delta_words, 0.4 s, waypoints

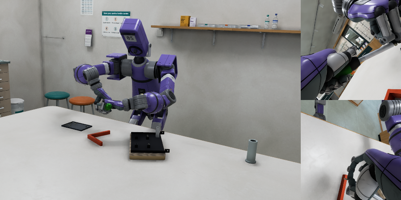R -248 457 1564, -16 92 -35, 92 27 29, 0, tips 17 41 106, 24 51 108, 6 44 67, -10 42 60. L -240 435 1433, -65 73 -21, 76 64 -12, 0, tips 65 -95 79, 21 -30 72, 5 -28 60, -11 -25 55. Base. Camera 1324, 1 23 97, 100 -4 0

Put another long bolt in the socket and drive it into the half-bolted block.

R right 4 up 5 near 9t502506497i497494496m500501497r500501496 L up 1 tipaway 0t500500501i501499494m500496498r499496496
